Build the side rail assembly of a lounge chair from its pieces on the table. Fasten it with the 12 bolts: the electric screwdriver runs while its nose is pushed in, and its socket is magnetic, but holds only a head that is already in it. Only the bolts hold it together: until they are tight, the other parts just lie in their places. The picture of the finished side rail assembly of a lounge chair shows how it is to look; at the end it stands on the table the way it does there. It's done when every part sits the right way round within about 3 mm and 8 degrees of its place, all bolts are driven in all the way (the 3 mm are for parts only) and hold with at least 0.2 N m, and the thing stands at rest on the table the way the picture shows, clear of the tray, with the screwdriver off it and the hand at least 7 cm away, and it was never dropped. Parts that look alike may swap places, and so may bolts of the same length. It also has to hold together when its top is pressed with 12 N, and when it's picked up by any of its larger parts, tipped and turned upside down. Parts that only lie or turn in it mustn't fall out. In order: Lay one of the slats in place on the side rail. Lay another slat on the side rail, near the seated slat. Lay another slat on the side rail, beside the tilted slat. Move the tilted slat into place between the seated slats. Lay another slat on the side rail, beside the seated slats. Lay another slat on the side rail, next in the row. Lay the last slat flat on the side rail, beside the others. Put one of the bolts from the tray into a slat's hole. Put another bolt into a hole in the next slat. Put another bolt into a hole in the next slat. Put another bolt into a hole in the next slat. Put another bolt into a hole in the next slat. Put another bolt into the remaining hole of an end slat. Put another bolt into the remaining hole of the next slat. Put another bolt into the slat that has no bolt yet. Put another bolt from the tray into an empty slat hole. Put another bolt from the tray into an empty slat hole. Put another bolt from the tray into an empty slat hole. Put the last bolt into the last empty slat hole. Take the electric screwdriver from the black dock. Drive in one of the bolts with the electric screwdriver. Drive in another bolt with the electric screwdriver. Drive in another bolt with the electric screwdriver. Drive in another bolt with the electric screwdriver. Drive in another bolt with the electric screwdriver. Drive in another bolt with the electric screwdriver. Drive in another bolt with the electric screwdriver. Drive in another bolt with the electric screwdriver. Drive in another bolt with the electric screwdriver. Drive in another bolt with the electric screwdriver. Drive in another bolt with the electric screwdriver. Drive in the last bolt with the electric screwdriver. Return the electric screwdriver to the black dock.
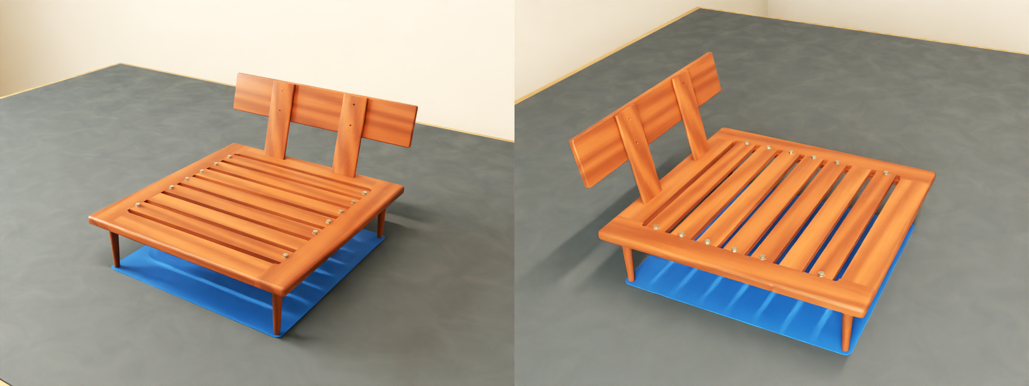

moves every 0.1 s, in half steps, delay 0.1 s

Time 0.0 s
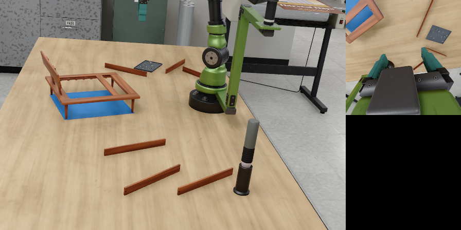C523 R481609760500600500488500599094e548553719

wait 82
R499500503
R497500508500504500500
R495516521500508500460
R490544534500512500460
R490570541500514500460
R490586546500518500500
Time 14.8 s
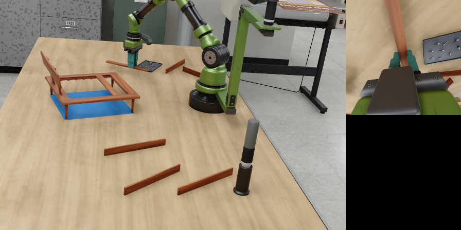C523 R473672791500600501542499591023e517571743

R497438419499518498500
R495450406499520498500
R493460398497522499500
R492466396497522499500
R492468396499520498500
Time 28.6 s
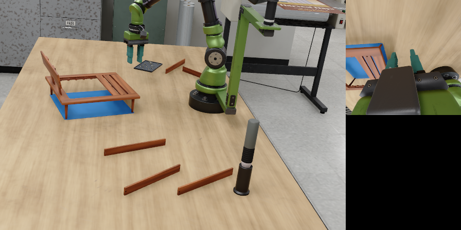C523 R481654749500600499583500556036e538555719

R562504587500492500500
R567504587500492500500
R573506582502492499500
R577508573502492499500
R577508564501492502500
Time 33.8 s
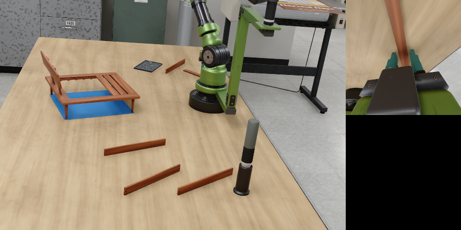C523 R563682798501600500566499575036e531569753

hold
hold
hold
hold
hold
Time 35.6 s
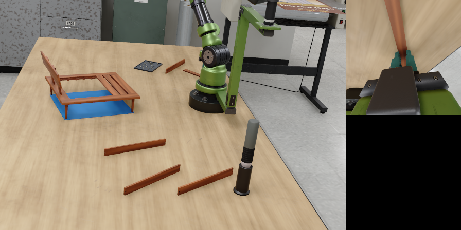C523 R563682798501600500566499575018e530569753

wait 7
R500494500
R500482500498502501500
R500464500
R500444500500500500500
R499438498
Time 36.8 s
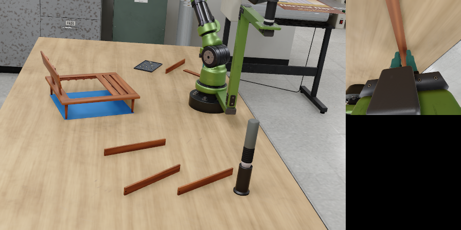C523 R563674798501600500567499574018e532566748

R500444500
R500458500
R500472500
R500486500
hold
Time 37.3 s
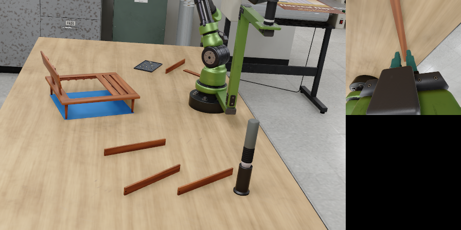C523 R563664798501600500567499575018e534562741

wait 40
R500500500500500500518
R497496504
R489498510
R477512521
R467528532
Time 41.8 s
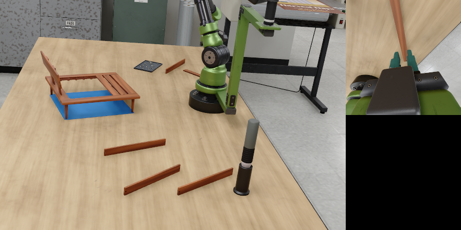C523 R561664800501600500567499575035e532563743

R462534540
R464534539
R477540525e475532531
R489546510
R496538502
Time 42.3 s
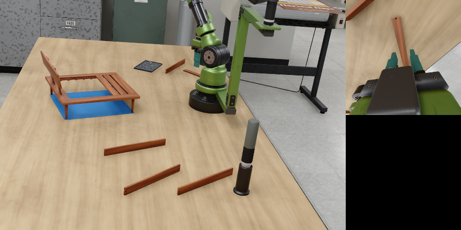C523 R553674808501600499567500575036e526571752

R500526500
R500514500
hold
hold
hold
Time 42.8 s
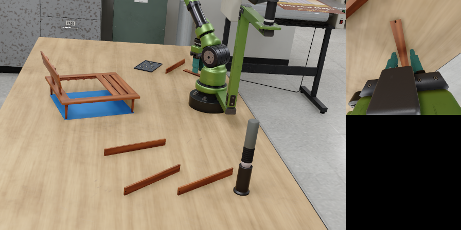C523 R553679808501600500567499575036e525573754

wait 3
R499502498
R498510496500502500500
R498514496
R499516498
R498512501
hold
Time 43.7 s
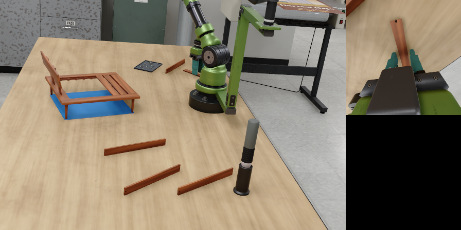C523 R552682807501600500567499574036e525574755

R500500500
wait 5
R500500500500500500464
hold
hold
hold
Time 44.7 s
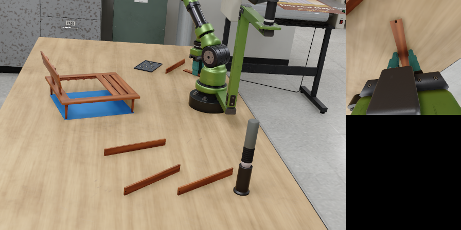C523 R552682808501600500567499574024e525574755

hold
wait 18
R500496500
R500484500
R500466500
R500442500
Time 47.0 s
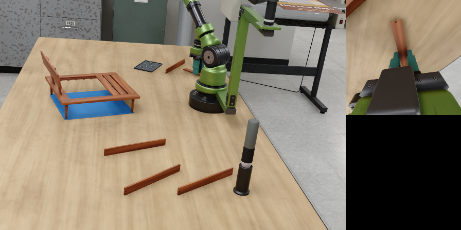C523 R552678808501600500567499574023e525572753

R496420500
R488404499e512464449
R482398496
R473400482
R462408470500502500500
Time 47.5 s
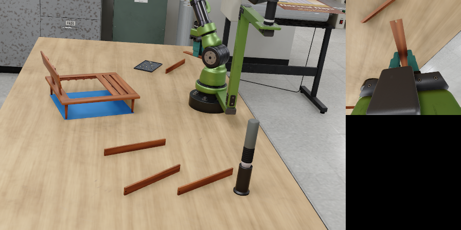C523 R548653806501600500567499574023e530562738

R449422461500504500500e524468427
R438436453498506501500
R432446445497506499500
R428454438497506499500
R424468431498508501500e584476457
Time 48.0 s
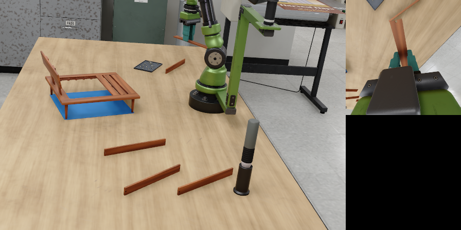C523 R532635793501600501571499570023e540554719

R422480425498508501500e624480493
R425486424497508499500
R431484425500508500500
R431486423500508500500
R431488421497510499500
